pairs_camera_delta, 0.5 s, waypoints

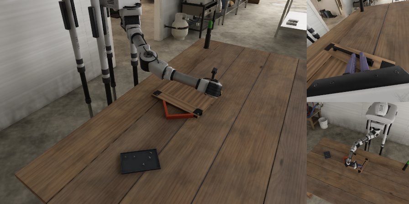R 291 -102 1176, 6 -20 98, 100 3 -5, 12. Base. Camera 672, 0 -80 -60

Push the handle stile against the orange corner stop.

position x=+0 y=+7 z=+7 rotation rx=-0.8 ry=-0.5 rz=+0.7 grip=+1 | base forward=+0 left=-5 turn_left=+0.0
